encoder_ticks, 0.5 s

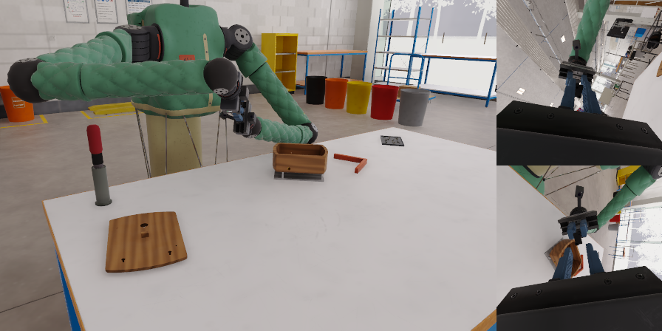R joints 78 49 -79 105 -39 80 7, 651 -106 272, -58 64 -50, -37 35 86, 26. L joints 28 31 -60 127 101 24 19, 606 -94 250, 58 -66 48, 35 -34 -88, 15. Torso joints 647. Camera 1578 -705 477, -78 53 -34, 56 83 1
2930,2605,1146,3243,1599,2960,2126,26,2365,2406,1366,3489,3198,2316,2265,15,647

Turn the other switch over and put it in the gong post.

2922,2605,1146,3248,1600,2949,2126,26,2365,2407,1366,3490,3199,2316,2265,8,647
